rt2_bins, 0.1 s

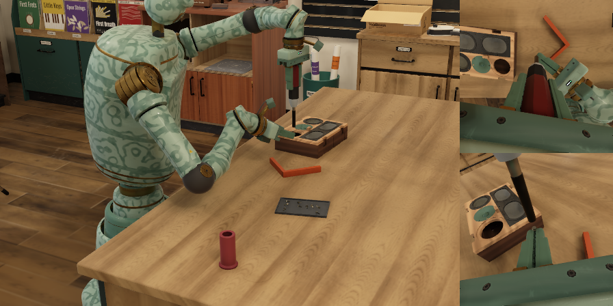R 529 25 107, 74 52 -43, 57 -82 0, 2. L 540 32 277, 1 1 -100, -57 -82 -1, 31. Base. Camera 593 -1972 855, -12 92 -38, 99 12 -3

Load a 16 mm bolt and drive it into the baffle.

0 128 128 128 128 128 128 255 128 128 126 128 128 128 213 128 128 128
